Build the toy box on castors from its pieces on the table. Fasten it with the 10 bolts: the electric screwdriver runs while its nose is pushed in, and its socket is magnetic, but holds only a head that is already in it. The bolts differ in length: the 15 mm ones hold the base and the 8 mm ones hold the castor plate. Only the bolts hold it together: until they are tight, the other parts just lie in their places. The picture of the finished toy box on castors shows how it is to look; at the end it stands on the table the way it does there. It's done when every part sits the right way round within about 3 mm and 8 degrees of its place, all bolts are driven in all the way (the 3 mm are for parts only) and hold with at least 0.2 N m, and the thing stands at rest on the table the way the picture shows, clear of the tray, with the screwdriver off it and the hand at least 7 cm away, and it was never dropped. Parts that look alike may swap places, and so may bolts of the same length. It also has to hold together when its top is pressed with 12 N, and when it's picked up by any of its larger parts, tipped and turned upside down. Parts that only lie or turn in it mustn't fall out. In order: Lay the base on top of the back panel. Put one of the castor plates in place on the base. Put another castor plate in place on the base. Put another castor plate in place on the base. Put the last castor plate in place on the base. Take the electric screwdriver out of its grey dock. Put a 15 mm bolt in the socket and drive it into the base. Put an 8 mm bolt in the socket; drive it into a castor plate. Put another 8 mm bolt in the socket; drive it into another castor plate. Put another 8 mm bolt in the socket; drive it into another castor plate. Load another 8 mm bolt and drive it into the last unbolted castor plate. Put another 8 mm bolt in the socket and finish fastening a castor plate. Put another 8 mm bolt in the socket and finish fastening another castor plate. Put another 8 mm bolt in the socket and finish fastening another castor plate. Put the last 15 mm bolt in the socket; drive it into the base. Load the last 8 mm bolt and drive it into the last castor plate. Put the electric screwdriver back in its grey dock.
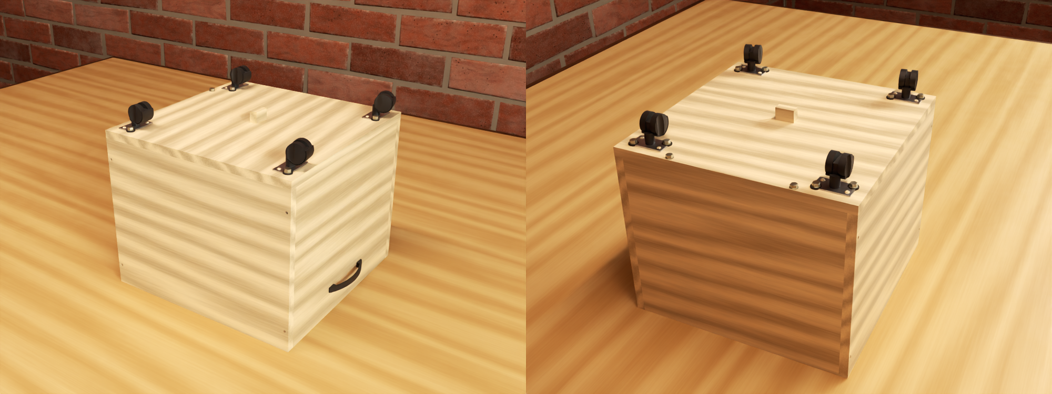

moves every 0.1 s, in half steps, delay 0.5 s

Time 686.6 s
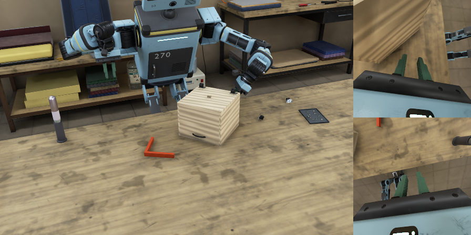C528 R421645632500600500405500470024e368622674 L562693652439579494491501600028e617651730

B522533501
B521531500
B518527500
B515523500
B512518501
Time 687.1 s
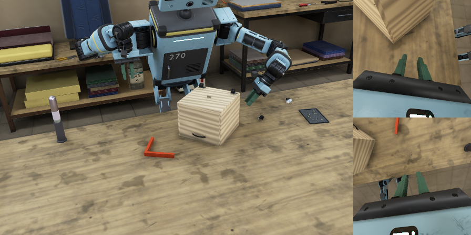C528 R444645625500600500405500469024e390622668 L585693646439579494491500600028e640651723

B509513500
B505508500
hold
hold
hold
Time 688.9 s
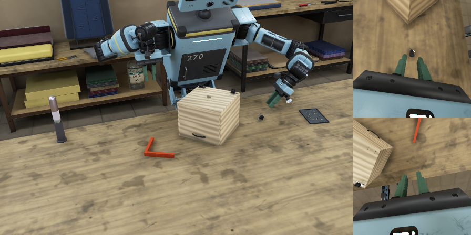C528 R464645619500600500405500469024e409622662 L605693640439579494491500600028e658651718

L498530502
L498514500
hold
hold
hold
hold
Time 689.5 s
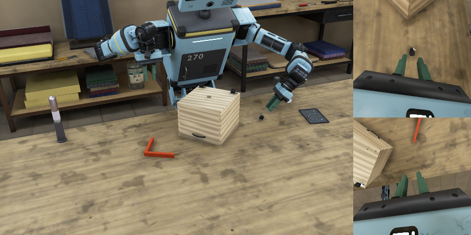C528 R464645619500600500405500469024e409622662 L605700641439579494491500600028e657655719

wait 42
L496506501500502500500
L489518498502504500500
L483528495502506500500
L479530496
L481526498500500500500
L485518499
L491512498
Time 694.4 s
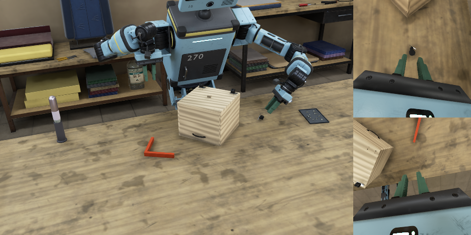C528 R464645619500600500405500469024e409622662 L604702641439579495492500600028e656656718

L494508499
L496506501
L496504501
hold
L500502500
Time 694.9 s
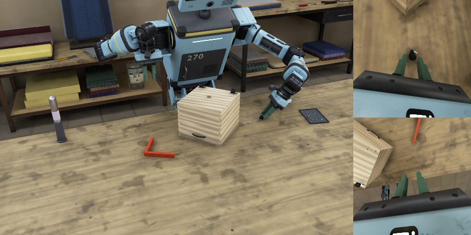C528 R464645619500600500405500469024e409622662 L600709640439579497494499600028e653659716

hold
hold
hold
hold
hold
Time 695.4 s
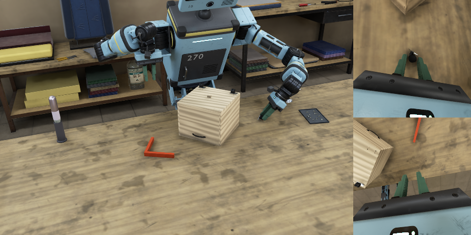C528 R464645619500600500405500469024e409622662 L599710640439579497494499600028e653659716

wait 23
L500500500500500500472
hold
hold
hold
hold
hold
hold
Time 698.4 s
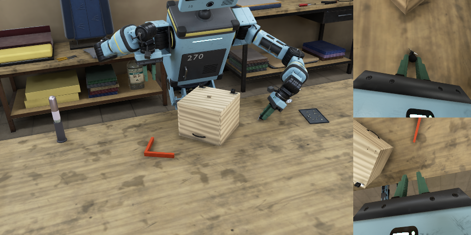C528 R464645619500600500405500469024e409622662 L599710640439579497494499600019e653659716

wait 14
L498488500
L498472502
L498456500505492503500e510478500
L497448497513482505500
L492442493522468510500
L488440492532456514500
L485436489538450514500
L485438489540450516500
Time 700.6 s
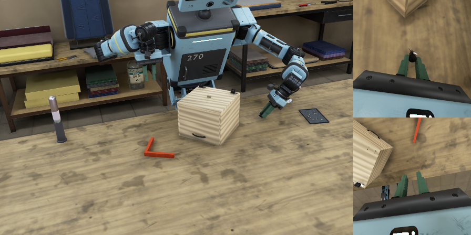C528 R464645619500600500405500469024e409622662 L598705640439579496492498600019e654657716

L486438491540450516500e507476496
L488436492542450516500
L486434493543452518500
L484434491543454520500
L483438489545454519500
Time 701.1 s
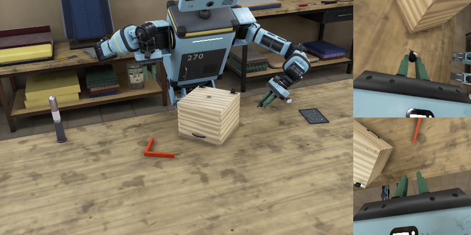C528 R464645619500600500405500469024e409622662 L595688638432573493457467584019e656652715

L481444488545456519500
L476452485547456519500e500478490
L473460479547456521500
L470468476547458521500
L468474472548460523500
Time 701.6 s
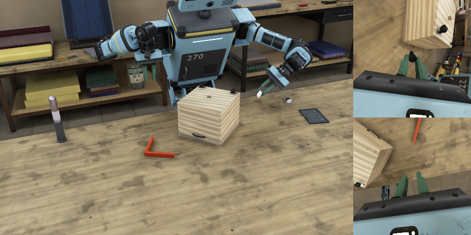C528 R464645619500600500405500469024e409622662 L592671636424565489437432538019e657646714

L461480469550462522500
L456488466550462522500e480492472
L453492463550464522500
L453492463552464524500
L451494461552466524500
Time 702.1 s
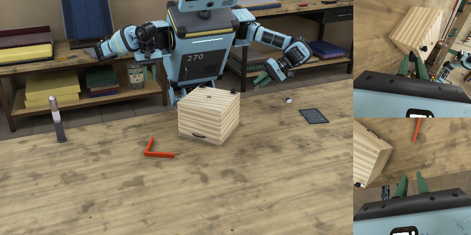C528 R464645619500600500405500469024e409622662 L584660630418555484448417479019e655642710

L451494459552468524500
L449496460552468524500e469496468
L447496462552470526500
L447498464554472525500
L447500464554472525500
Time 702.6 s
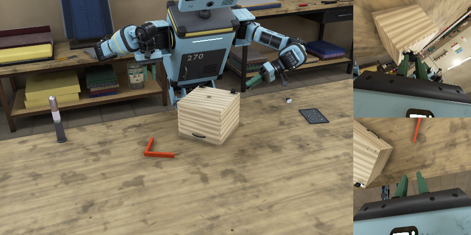C528 R464645619500600500405500469024e409622662 L571658620413545481481433428019e648641701

L447500462554474525500
L446500458555474527500
L453500463552478526500
L459500470548482525500e459516480
L471506478537486519500
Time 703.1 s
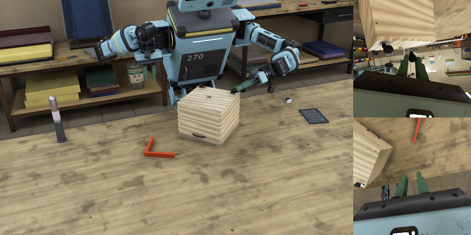C528 R464645619500600500405500469024e409622662 L557657610409535477515477404019e639642692

L481514486523490512500e476524495
L492514493509496506500
L498516498
L500512500500500500500
L498510500
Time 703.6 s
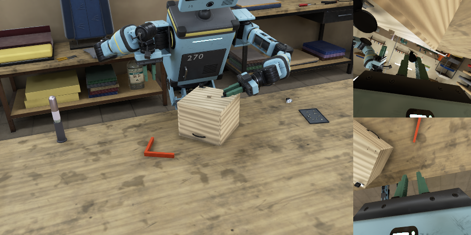C528 R464645619500600500405500469024e409622662 L545657601407525474532527409019e627645686

hold
hold
L500502502
hold
hold
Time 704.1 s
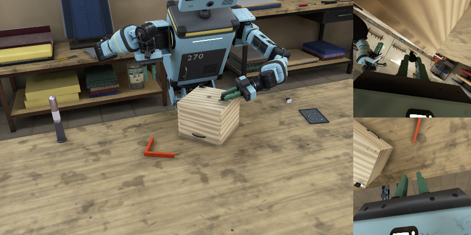C528 R464645619500600500405500469024e409622662 L544661600407524473533531411019e625648686

hold
hold
hold
hold
hold
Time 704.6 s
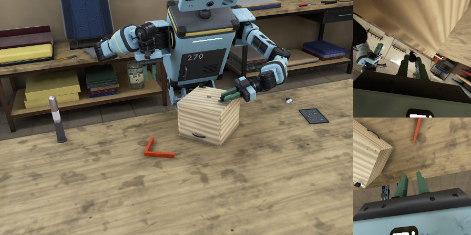C528 R464645619500600500405500469024e409622662 L544661600407524473533531411019e625649686

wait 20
L500504500
L500508500
L500508500
L500506500
hold
L500502500
L500502500
L500504500
L500504500
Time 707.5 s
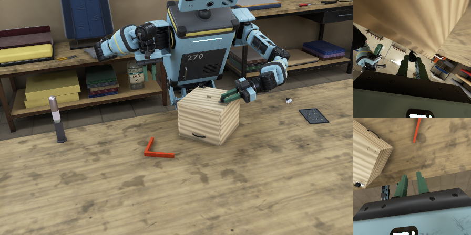C528 R464645619500600500405500469024e409622662 L544663600407524473533531411019e625650686

L500504500
L500504500
hold
hold
hold
hold
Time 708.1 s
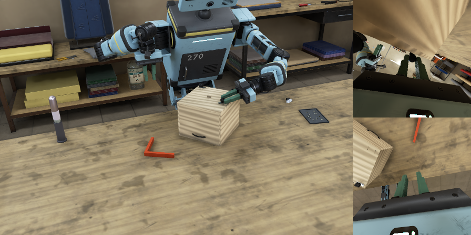C528 R464645619500600500405500469024e409622662 L544664600407524473533531411019e624650686

hold
hold
hold
L500502500500500500514
L500502500500500500508
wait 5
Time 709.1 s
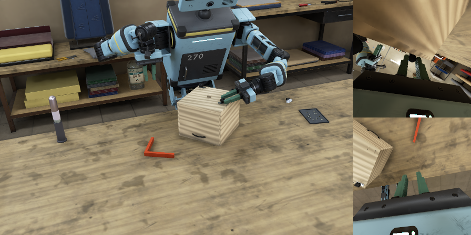C528 R464645619500600500405500469024e409622662 L544664600407524473533531411032e624650686

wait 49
R510502498500500500505 L509496502
R525502493e516490486 L524490507
R547506488502498502500e530480475 L544486515497500495500e538488516
R570510481e544472464 L561482528491504486500
R583512478504498501500e556470457 L574488542482508475500e571474534
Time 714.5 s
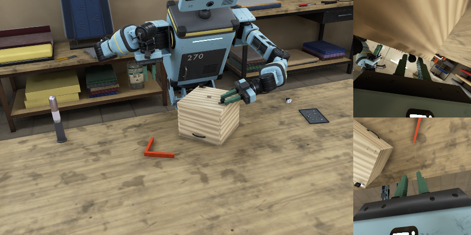C528 R464645619500600500405500469024e409622662 L544664600407524473533531411027e624650686

R593508476504498501500 L580474550472514465500
R596516480505498503500e577486451 L583494564471518459500
R602512478502498502500e583474458 L586480568469520458500
R602518478502498502500 L587490572470524457500e565456556
R601520476504498501500e591490464 L584492568472528457500
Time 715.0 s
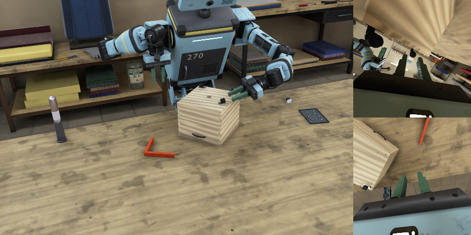C528 R479646615499600502405500468029e418616654 L557659606409531473534520408027e636645692

R599520477504498501500 L584496568474528456500
R601504475502498500500 L584476566473530459500
R599520477504498501500 L585492572479534459500
R600516473502498502500 L586488568479536459500
R595514474502498502500 L587488565481536459500
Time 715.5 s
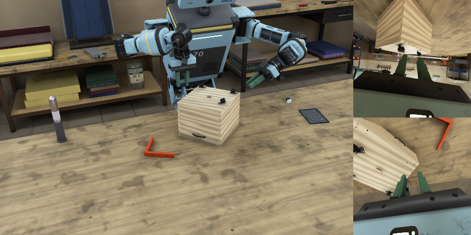C528 R505652610496600508406499466029e442613642 L580658624422559478516484402027e654634706

R584512480502498500500 L585486564483538461500
R567510486502498500500 L583484564488542462500
R548510488 L587484563490542461500
R529506492 L589484563492542463500
R511502496 L585484566494544462500
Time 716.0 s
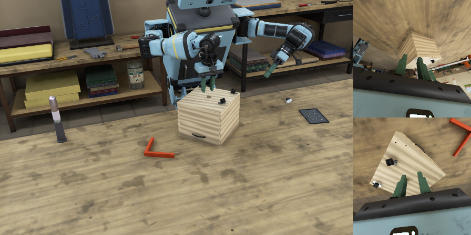C528 R533654602495599511407499464029e471612638 L603654642443580483476464410027e664625721

R502500500500500500500 L582482568496546464500
L582482570499546465500
L580484567501544467500
L574486560504540471500
L561488546505532476500
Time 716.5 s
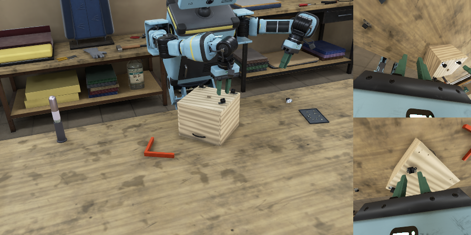C528 R544656600495599512407500464029e486613640 L627650660469595491432471432027e668620734

R500500498 L546490533505524483500
L528494519504516489500
hold
L502500502
L500500500
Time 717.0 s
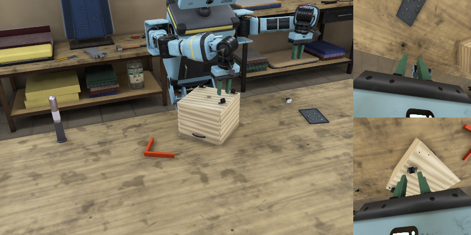C528 R544656600495599512407500464029e487613640 L647646677495600498407495463027e671619746

hold
hold
hold
hold
hold
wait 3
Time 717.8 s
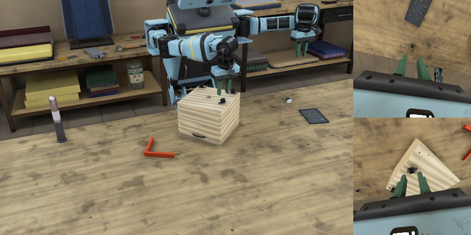C528 R544656600495599512407500464029e487613640 L651645679500600500405500469027e671619748

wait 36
R500508500
R502522500
R502532500
R500536502
R500532502
R500522502
R500514502
R498510500
R498508500
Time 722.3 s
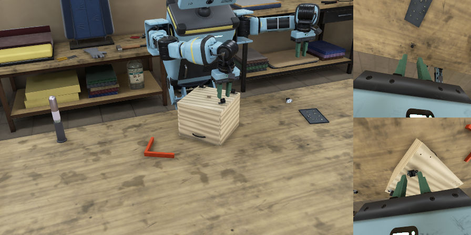C528 R544662600495599512407499464029e486616640 L651645679500600500405500469027e671619748

hold
R500502502
hold
R498502500
hold
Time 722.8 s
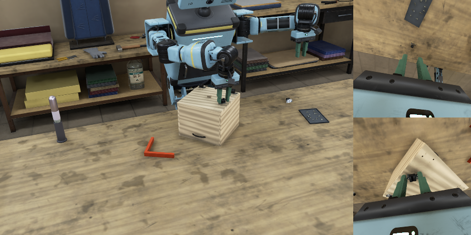C528 R544666600495599512407500464029e485619639 L651645679500600500405500469027e671619748

R500500500
hold
hold
hold
hold
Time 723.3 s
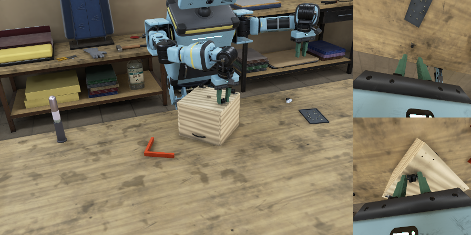C528 R544667600495599512407500464029e485619639 L650645679500600500405500469027e671619748

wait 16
R500500500500500500471
hold
hold
hold
hold
hold
hold
hold
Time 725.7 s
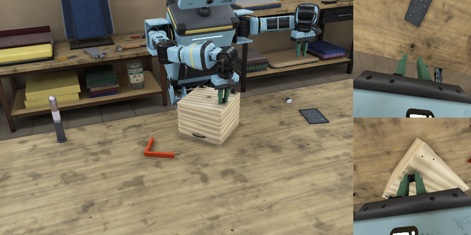C528 R544667600495599512407500464015e485619639 L651645679500600500405500469027e671619748

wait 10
R500488500
R498470498
R492462491500510500500
R482466481500526500500
R471474469500544500500
R463480459498558498500
R459488460498562498500e477488497
R462492465500558500500 Le500500500
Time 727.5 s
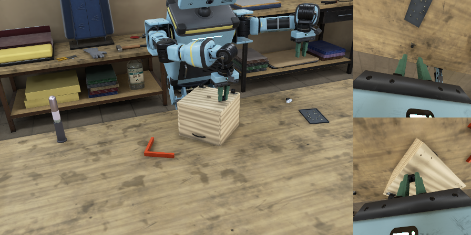C528 R543661600495599512406500466015e485617639 L651645679500600500405500469027e671619748

R472500473500544500500e485496497
R480516484502528500500
R492504490500514498500
R496518499
R498514500
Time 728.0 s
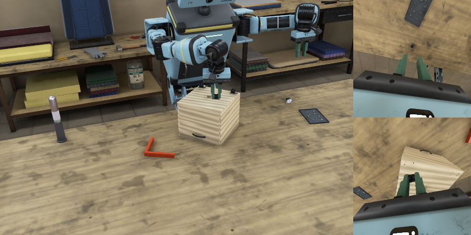C528 R534656590502599512401501516015e480613639 L650644679500600499405500469027e671617748

R500510498
R500506498
R500506500
hold
hold
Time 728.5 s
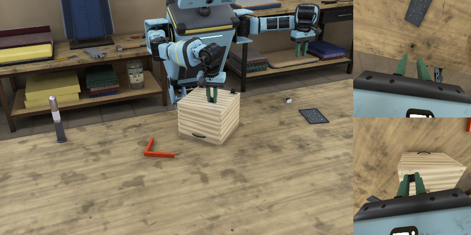C528 R531660588504599512404500529015e478615638 L651645679500600500405500469027e671619748

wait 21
R506502499
R517506494498500502500
R525510493497502505500
R523514495
R516516497
